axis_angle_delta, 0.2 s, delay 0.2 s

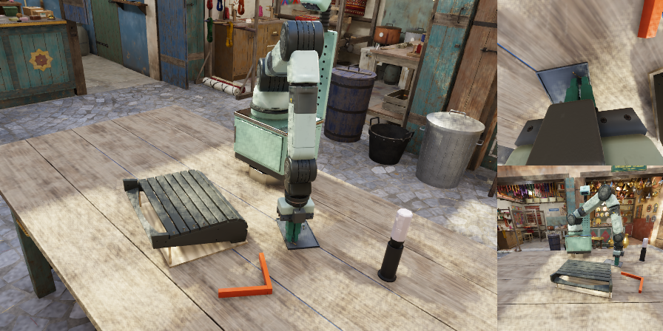R 266 319 22, -1 0 -100, 82 -57 0, 8. Camera 998 838 713, -63 -62 -47, -71 70 5

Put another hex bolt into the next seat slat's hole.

position: 0.0 0.0 -0.7; gripper: 0.9
